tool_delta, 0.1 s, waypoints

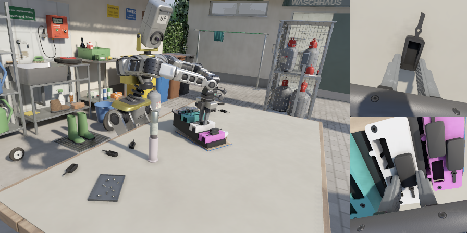R 176 420 1184, -5 100 4, 58 6 -81, 25. L 290 477 1648, 0 100 1, -61 1 -80, 25. Base. Camera 526, 2 32 95, 100 -7 0

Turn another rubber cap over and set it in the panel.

R500501503496500501475 L500499485500500499490 B500500500
